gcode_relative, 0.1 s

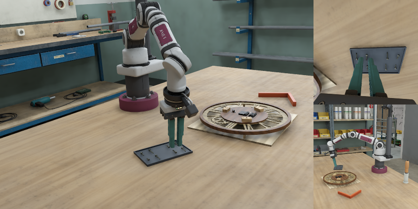R 414 -260 38, -17 13 -98, -49 -87 -3, 12. Camera 939 -892 428, -65 69 -31, 74 67 -6

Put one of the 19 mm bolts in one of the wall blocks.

G91 G1 X-0.3 Y-0.2 Z-1.5 A-0.3 B0.2 C0.1 S11.8
